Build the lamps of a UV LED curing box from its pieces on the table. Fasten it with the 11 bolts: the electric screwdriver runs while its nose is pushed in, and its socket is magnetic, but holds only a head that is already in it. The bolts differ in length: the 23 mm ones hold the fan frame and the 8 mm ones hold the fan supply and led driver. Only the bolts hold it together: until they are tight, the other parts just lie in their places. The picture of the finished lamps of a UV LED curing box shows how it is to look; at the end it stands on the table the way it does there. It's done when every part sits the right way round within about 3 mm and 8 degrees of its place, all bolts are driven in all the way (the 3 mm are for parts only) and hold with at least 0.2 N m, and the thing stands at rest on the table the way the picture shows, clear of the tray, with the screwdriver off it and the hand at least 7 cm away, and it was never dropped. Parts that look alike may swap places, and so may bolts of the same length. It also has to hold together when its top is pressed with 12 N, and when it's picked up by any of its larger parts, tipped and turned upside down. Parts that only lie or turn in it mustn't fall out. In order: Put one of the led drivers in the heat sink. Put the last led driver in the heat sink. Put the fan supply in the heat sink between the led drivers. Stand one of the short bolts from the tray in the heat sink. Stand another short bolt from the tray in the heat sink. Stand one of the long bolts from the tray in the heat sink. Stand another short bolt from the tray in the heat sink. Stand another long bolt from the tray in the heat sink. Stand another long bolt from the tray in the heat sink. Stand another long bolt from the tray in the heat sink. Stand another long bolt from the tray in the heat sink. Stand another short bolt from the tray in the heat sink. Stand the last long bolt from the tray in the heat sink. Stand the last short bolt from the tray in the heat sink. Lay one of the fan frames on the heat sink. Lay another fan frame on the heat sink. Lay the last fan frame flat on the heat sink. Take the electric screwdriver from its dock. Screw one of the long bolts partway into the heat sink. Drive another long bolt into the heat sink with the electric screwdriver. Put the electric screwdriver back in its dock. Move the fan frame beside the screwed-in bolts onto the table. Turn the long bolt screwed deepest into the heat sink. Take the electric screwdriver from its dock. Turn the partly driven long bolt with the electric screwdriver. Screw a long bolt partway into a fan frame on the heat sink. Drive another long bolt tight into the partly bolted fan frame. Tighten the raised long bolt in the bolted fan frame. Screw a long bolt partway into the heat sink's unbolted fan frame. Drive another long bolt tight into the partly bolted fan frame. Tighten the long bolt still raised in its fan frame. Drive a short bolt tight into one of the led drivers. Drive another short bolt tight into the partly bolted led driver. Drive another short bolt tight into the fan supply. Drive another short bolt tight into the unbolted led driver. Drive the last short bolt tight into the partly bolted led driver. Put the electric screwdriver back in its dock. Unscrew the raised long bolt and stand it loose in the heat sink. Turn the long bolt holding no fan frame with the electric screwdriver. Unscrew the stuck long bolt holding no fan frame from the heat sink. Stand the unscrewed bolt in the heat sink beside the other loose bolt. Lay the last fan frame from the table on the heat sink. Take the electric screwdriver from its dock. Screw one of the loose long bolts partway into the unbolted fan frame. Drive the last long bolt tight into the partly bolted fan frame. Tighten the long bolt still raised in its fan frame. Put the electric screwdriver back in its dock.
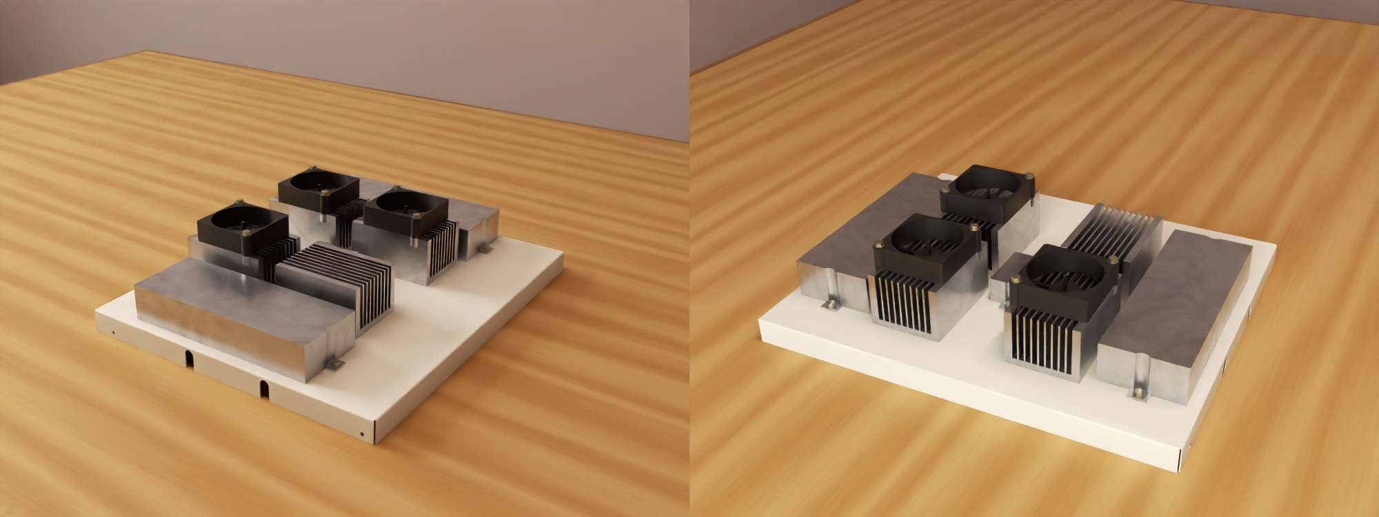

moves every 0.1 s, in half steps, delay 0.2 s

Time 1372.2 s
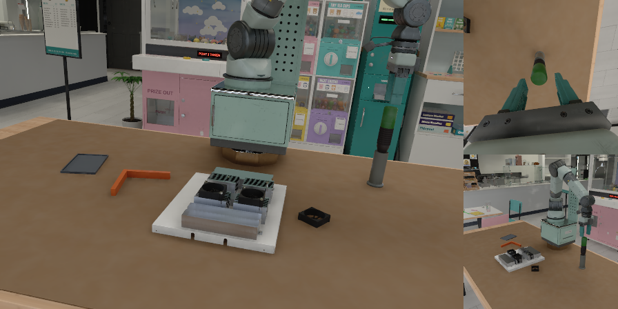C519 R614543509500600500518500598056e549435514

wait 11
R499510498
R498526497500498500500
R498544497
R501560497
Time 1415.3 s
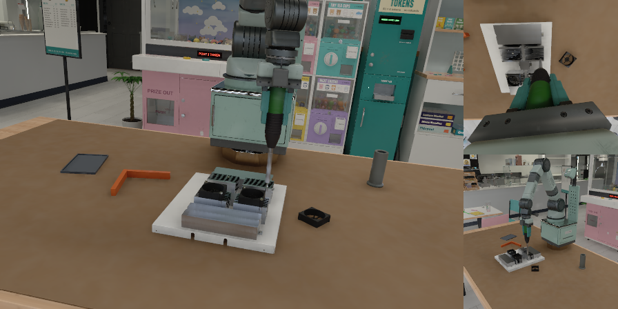C519 R526550456500600500600500496037e515430509

hold
hold
R500500500
hold
R500500500500498500500
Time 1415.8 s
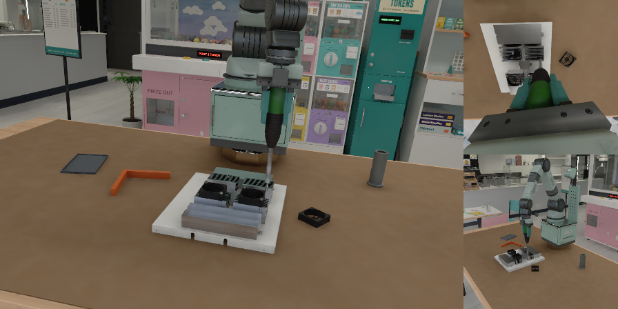C519 R526550456500600500600500496037e515430509

R500500500500496500500
R500500500500494500500
R500500500500492500500
R500500500500492500500
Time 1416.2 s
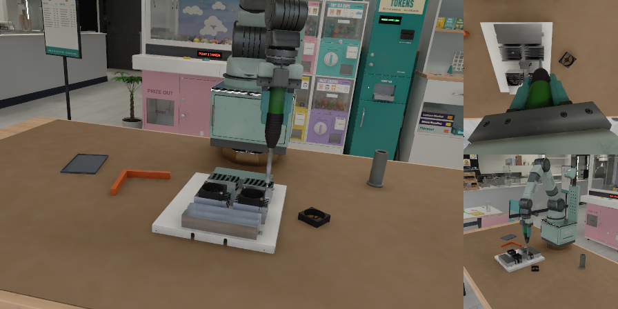C519 R526550456500600500600500498037e515430509

R500500500500492500500
R500498500500494500500
R500498500500494500500
R500500500500492500500
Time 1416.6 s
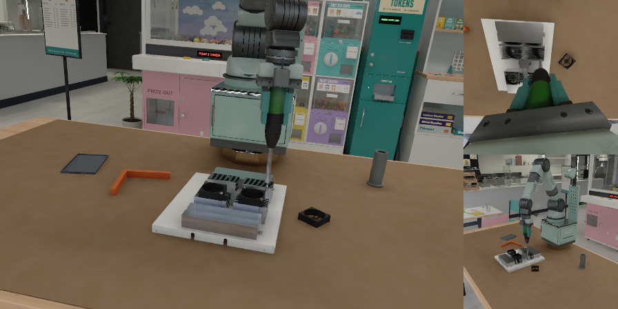C519 R526550456500600500600500503037e515430509

R500500500500492500500
R500500500500492500500
R500500500500494500500
R500498500500494500500
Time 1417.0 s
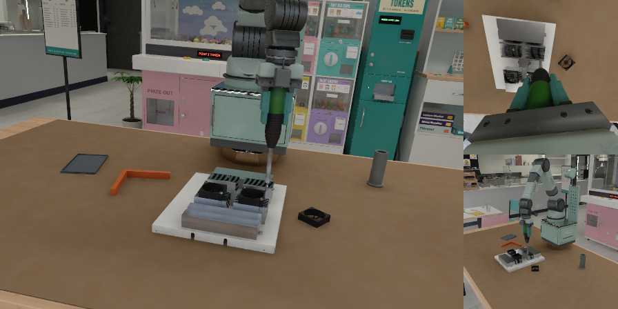C519 R526550456500600500600500509037e514430509

R500500500500492500500
R500500500500492500500
R500498500500494500500
R500500500500494500500
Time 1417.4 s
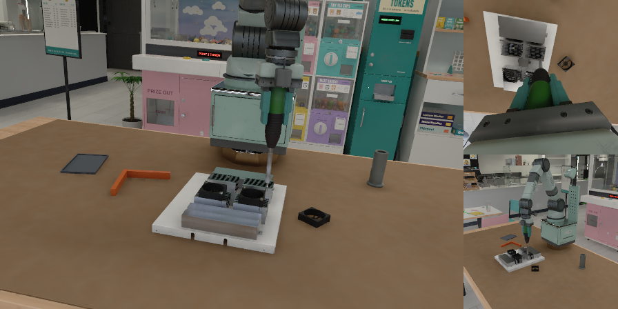C519 R526550456500600500599500514037e514430509

R500500500500492500500
R500500500500492500500
R500498500500492500500
R500498500500492500500
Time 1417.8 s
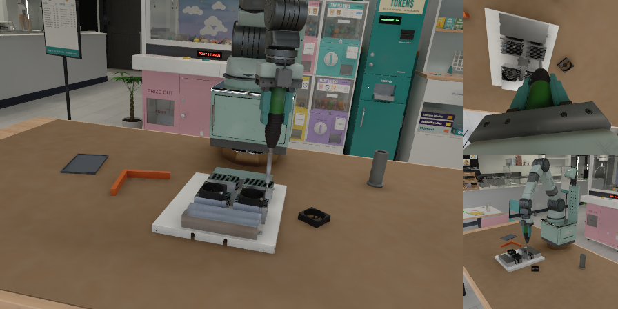C519 R526550456500600500598500519037e514430509

R500500500500494500500
R500500500500494500500
R500500500500492500500
R500498500500492500500
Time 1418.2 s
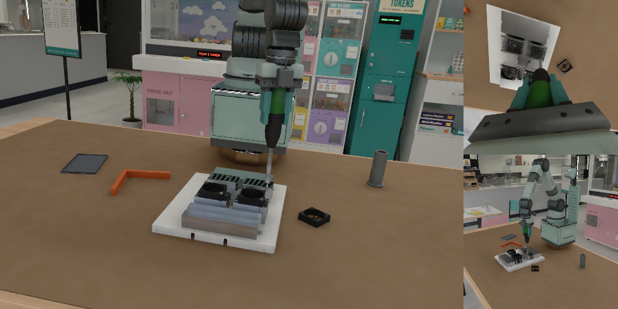C519 R526550456500600500597500523037e513430509

R500500500500492500500
R500500500500494500500
R500500500500492500500
R500498500500492500500
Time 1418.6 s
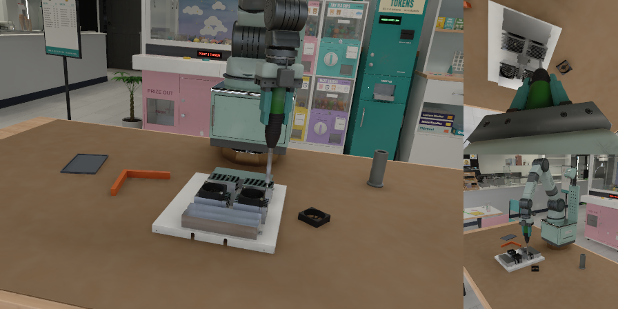C519 R526550456500600500596500529037e513430509

R500498500500494500500
R500500500500494500500
R500500500500492500500
R500500500500492500500
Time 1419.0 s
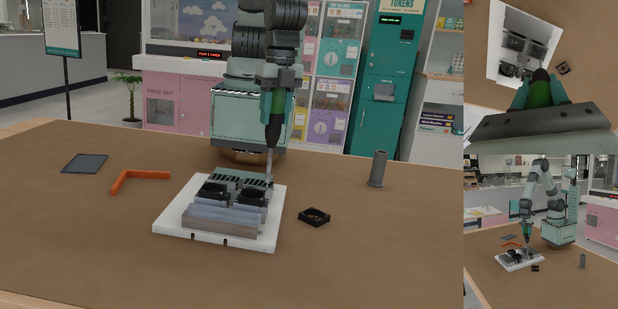C519 R526550456500600500594500533037e512430509

R500498500500494500500
R500500500500492500500
R500500500500492500500
R500500500500492500500
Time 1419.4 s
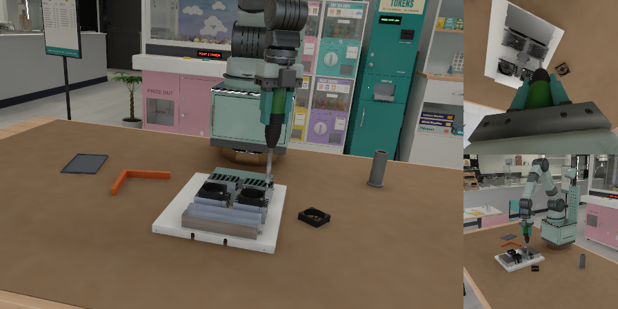C519 R526550456500600500592500538037e512430509

R500498500500494500500
R500500500500494500500
R500500500500492500500
R500498500500492500500
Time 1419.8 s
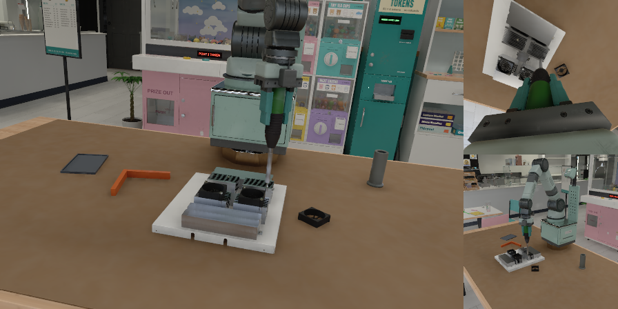C519 R526550456500600500590500543037e512430509

R500500500500492500500
R500500500500494500500
R500498500500494500500
R500500500500492500500
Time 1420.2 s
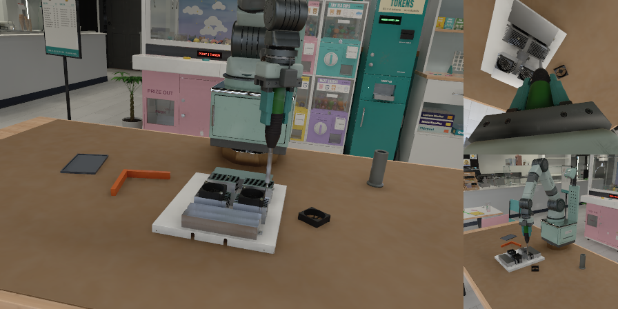C519 R526550456500600500588500548037e511430509

R500500500500492500500
R500500500500492500500
R500498500500492500500
R500500500500492500500
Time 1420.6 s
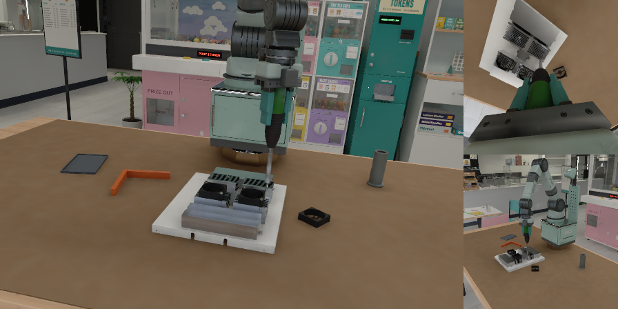C519 R526550456500600500585500552037e511430509

R500500500500494500500
R500500500500494500500
R500498500500492500500
R500498500500492500500
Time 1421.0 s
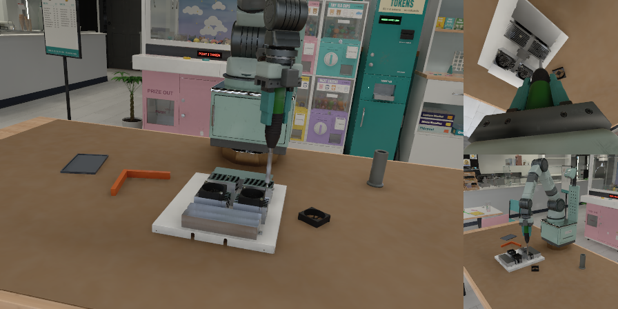C519 R526550456500600500583500556037e511430509

R500500500500492500500
R500500500500494500500
R500500500500494500500
R500498500500492500500
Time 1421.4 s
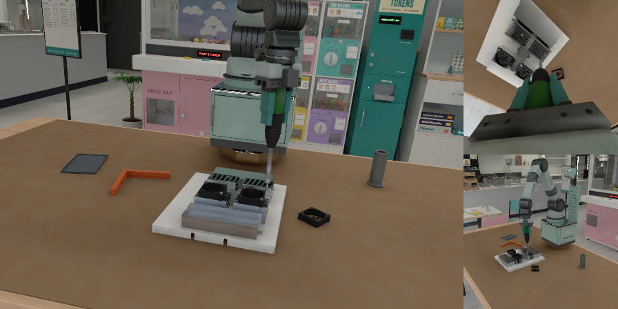C519 R526550456500600500580500561037e510430509

R500498500500492500500
R500500500500492500500
R500500500500494500500
R500500500500494500500
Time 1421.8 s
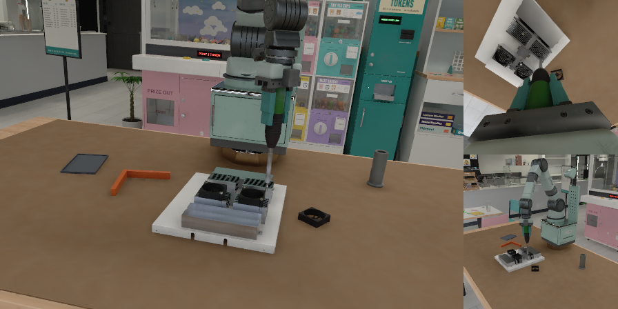C519 R526550456500600500576500565037e510430509

R500498500500492500500
R500500500500492500500
R500500500500492500500
R500498500500494500500
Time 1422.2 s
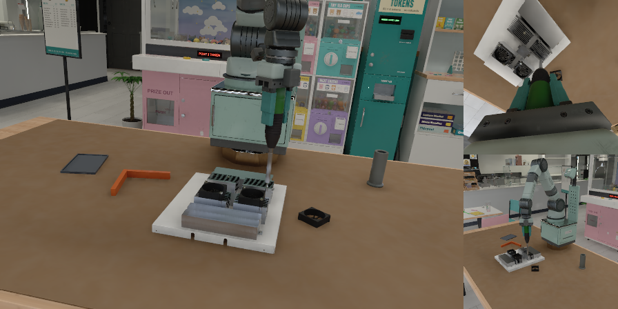C519 R526550456500600500573500569037e509431509

R500500500500494500500
R500500500500494500500
R500498500500494500500
R500498500500496500500
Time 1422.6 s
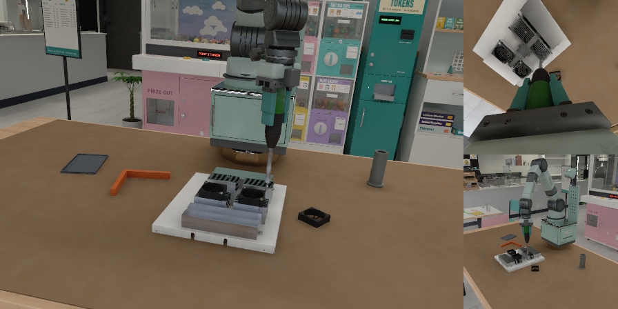C519 R526550456500600500570500572037e509431509

R500500500500496500500
hold
hold
hold
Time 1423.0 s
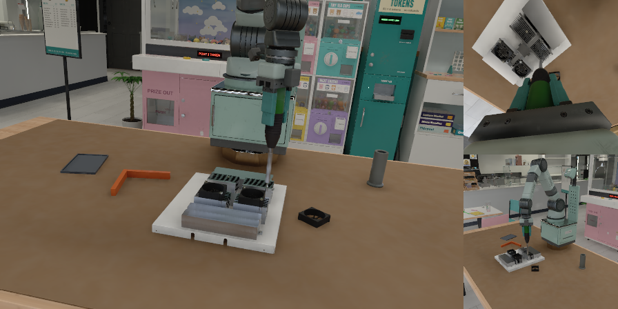C519 R526550456500600500568500574037e509431509

hold
hold
hold
hold
Re517498500
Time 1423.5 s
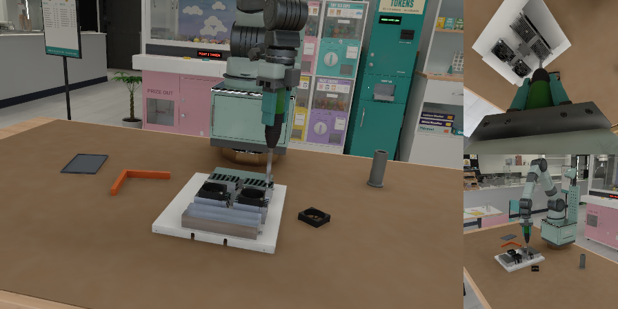C519 R526550456500600500568500574037e509431509

R500494500
R503486501
R502478499
R500476500
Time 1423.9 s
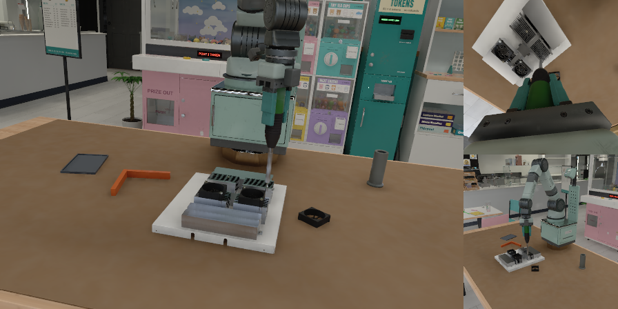C519 R526549456500600500568500574037e511430509

R500478500
R501478502
R500484500
hold
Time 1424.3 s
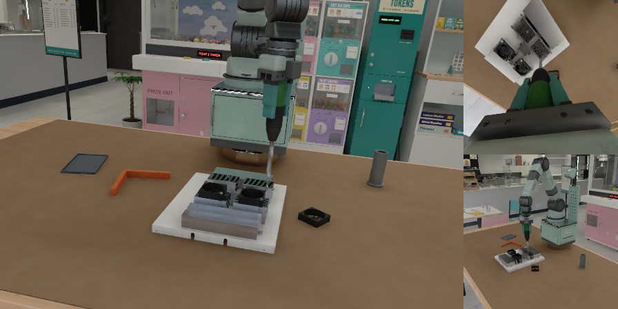C519 R526545457500600500568500574037e511428512

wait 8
R500498500500502500500
R500498500500506500500
R500498500500508500500
R499498498500510500500
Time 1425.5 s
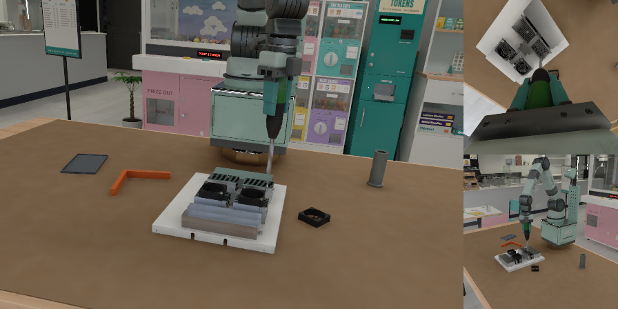C519 R526544457500600500568500573037e511428513

R501498497500510500500
R501498497500508500500
R500498500
hold
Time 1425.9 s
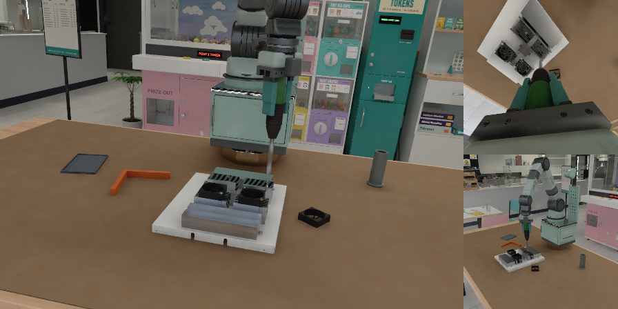C519 R526544456500600500573500568037e511428512

hold
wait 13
R500500500
R500504500
R500508500
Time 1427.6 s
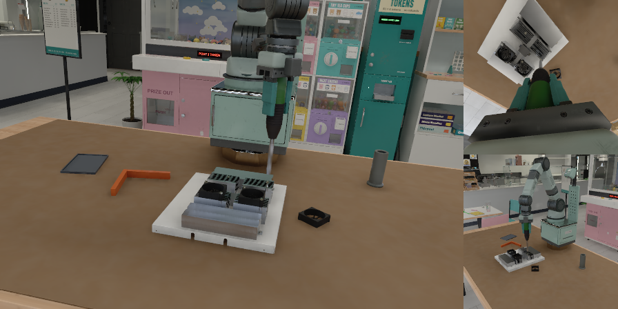C519 R526544456500600500574500567037e511428512

R500510500
R500510500
R500508500
R500508500
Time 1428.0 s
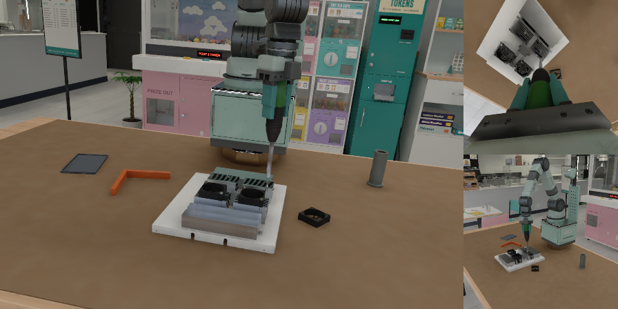C519 R526547456500600500574500567037e511429511

R500508500
R500508500
R500508500
R500508500
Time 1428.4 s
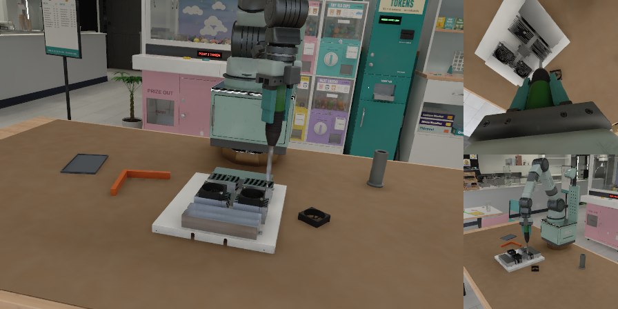C519 R526549456500600500574500567037e511430509

R500498500
hold
hold
hold
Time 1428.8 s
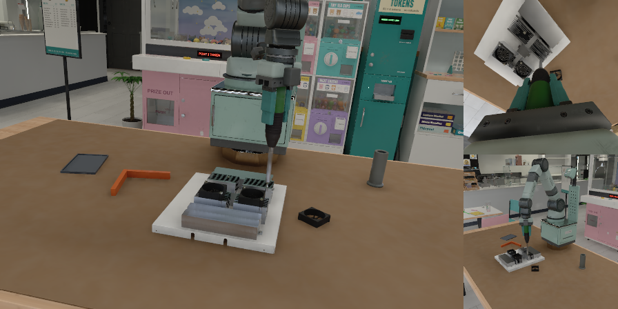C519 R526549456500600500574500567037e511430509

hold
hold
hold
hold
hold
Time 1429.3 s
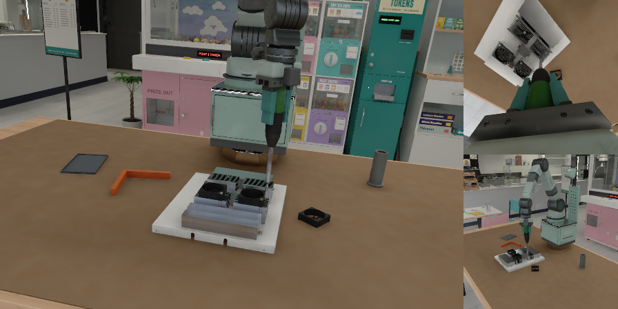C519 R526549456500600500574500567037e511430509

hold
R499498503
R499500503501498502500
R499500503
hold
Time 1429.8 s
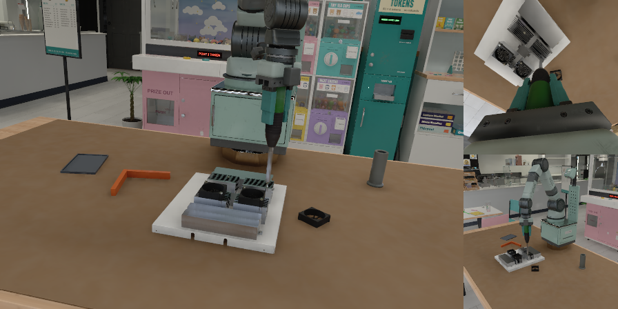C519 R526549456500600500574500568037e512430509

hold
hold
R500500500
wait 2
R500500500500500500500
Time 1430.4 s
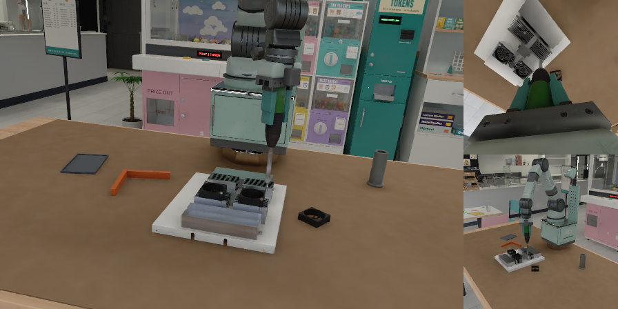C519 R526549456500600500573500568037e512430509

hold
hold
hold
hold
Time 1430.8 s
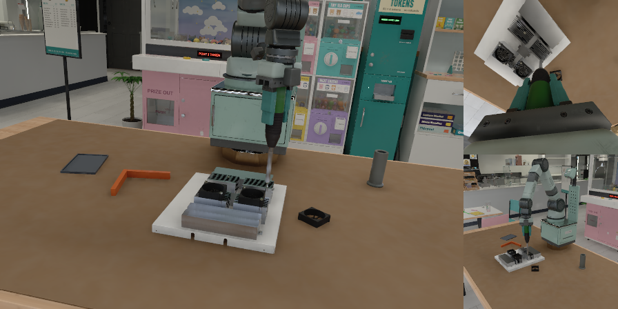C519 R526549456500600500573500568037e512430509

hold
hold
hold
hold
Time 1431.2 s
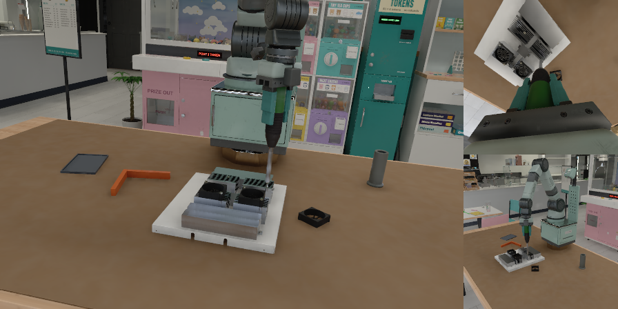C519 R526549456500600500573500568037e512430509

R500498500500496500500
R500500500500490500500
R500500500500484500500
R500500500500480500500
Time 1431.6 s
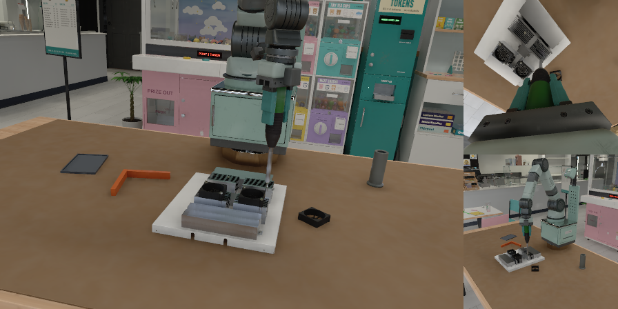C519 R526549456500600500571500570037e511430509

R500498500500482500500
R500498500500488500500
R500498500
R500498500
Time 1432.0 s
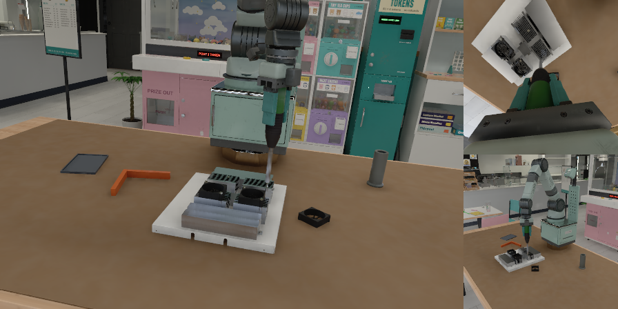C519 R526550456500600500562500578037e511430509

hold
hold
hold
hold
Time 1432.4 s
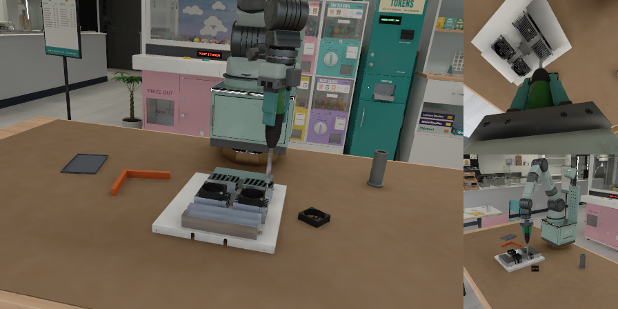C519 R526550456500600500562500578037e511430509

hold
R500498500500498500500
R500500500500494500500
R500500500500490500500
R500502500500484500500
R500500500500482500500
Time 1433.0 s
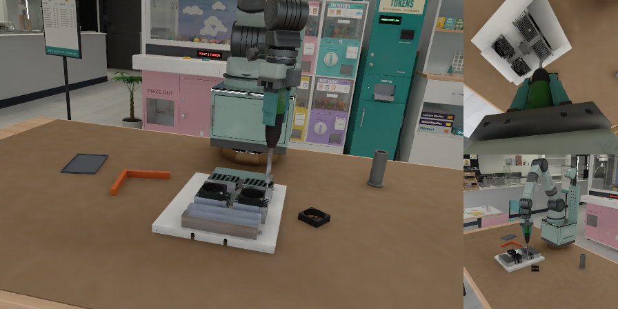C519 R526550456500600500559500581037e510430509

R500500500500484500500
R500500500500488500500
hold
hold
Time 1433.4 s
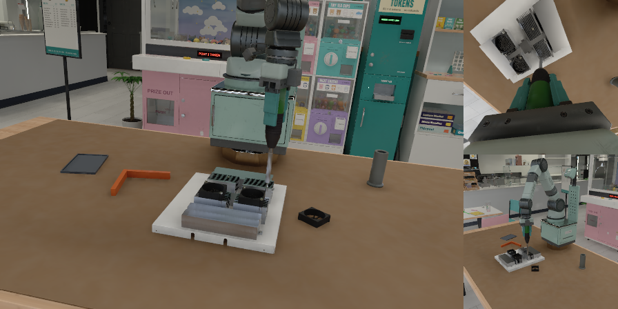C519 R526550456500600500550500587037e509431508

hold
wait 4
R500500500500498500500
R500500500500494500500
R500500500500488500500
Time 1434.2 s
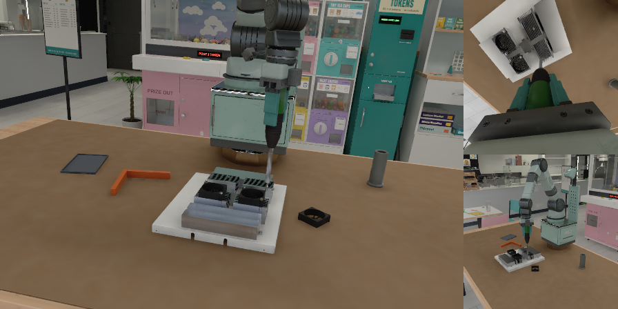C519 R526550456500600500549500587037e509431508

R500500500500482500500
R500498500500480500500
R498500501500484500500
R500500500500490500500
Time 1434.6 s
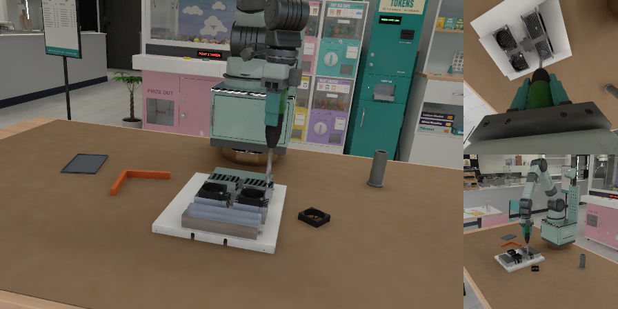C519 R526550456500600500539500592037e509431508

R500500500
hold
hold
hold
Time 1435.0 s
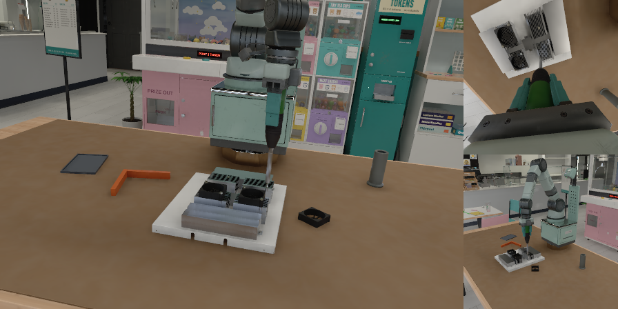C519 R526550456500600500535500594037e508431508

hold
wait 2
R500500500500498500500
R500498500500492500500
R500500500500486500500
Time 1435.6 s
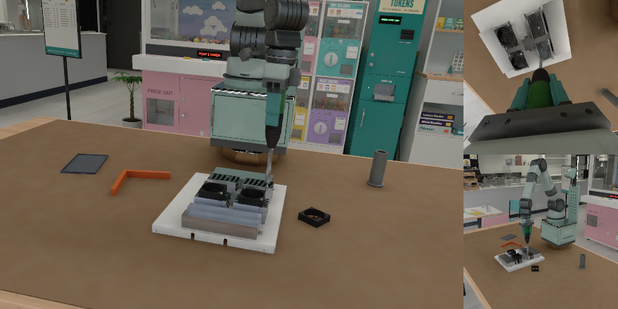C519 R526550456500600500534500594037e508431508

R500500500500482500500
R500500500500482500500
R500500500500486500500
R500500500500490500500
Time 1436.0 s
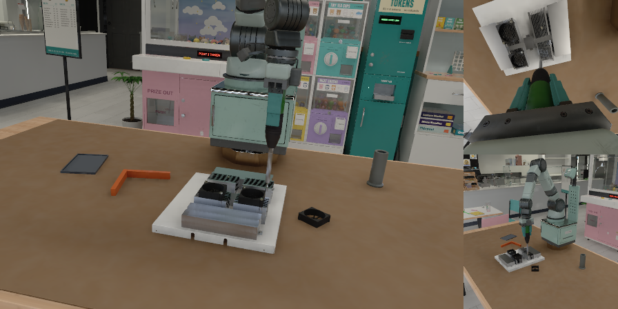C519 R526550456500600500524500597037e507431508

hold
R500498500
hold
hold
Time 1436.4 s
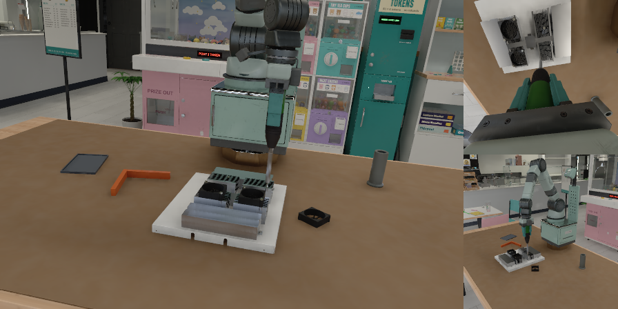C519 R526550456500600500519500598037e507431508

hold
hold
hold
R500500500500498500500
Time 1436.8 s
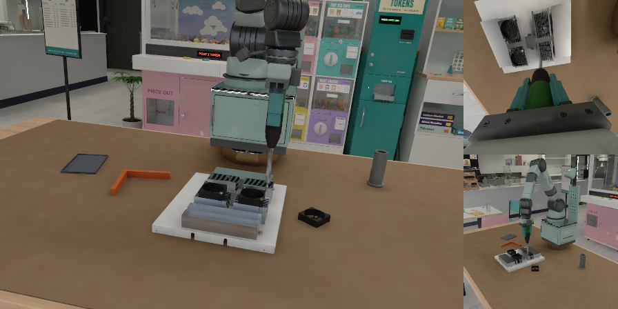C519 R526550456500600500519500598037e507431508

R500500500500492500500
R500500500500486500500
R500500500500482500500
R500500500500482500500
R500498500500486500500
